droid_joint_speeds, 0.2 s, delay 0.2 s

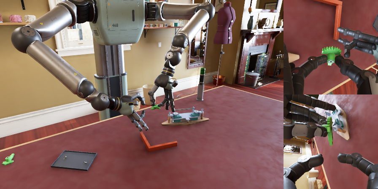R joints 60 52 -109 94 -5 34 -167, 445 -74 885, 0 93 -37, 49 -33 -81, 23, tips 0 -21 129, 23 101 131, 0 19 130, -23 100 131. L joints 88 24 -118 103 -35 -4 -119, 477 -27 905, 5 -45 -89, -25 -87 42, 11, tips 0 16 144, 23 -87 142, 0 -13 145, -23 -78 145. Torso joints 828. Base. Camera 1122 -517 1256, -79 50 -35, 54 84 -2

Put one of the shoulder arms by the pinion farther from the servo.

[0.20, 0.21, 0.04, 0.29, -0.37, -0.25, 0.50, 0.82, 0.000, 0.000, 0.000, 0.000, 0.000, 0.000, 0.000, 0.000, 0.000, 0.000, 0.000, 0.000, 0.00, 0.00, 0.00, 0.00, 0.00, 0.00, 0.00, 1.00, 0.000, 0.000, 0.000, 0.000, 0.000, 0.000, 0.000, 0.000, 0.000, 0.000, 0.000, 0.000, 0.000, 0.000, 0.000, 0.00]
